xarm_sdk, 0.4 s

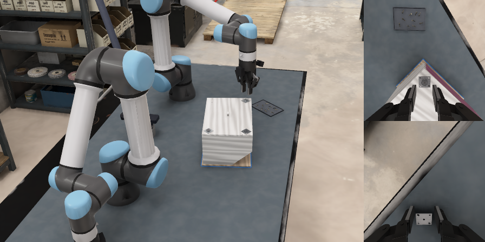R 131 -796 26, 0 0 -100, -66 75 0, 39. L 463 148 223, 0 0 -100, 81 -58 0, 32. Camera 736 -1582 1143, -28 80 -53, 95 29 -6
right.set_servo_cartesian([130.8, -796.3, 25.9, -179.9, 0.0, -138.4])
right.set_gripper_position(391)
left.set_servo_cartesian([462.9, 147.7, 222.9, 179.9, -0.1, 54.4])
left.set_gripper_position(317)

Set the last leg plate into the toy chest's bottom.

right.set_servo_cartesian([130.8, -796.2, 25.9, -179.9, 0.0, -138.4])
right.set_gripper_position(362)
left.set_servo_cartesian([462.9, 147.9, 222.9, 179.9, -0.1, 54.4])
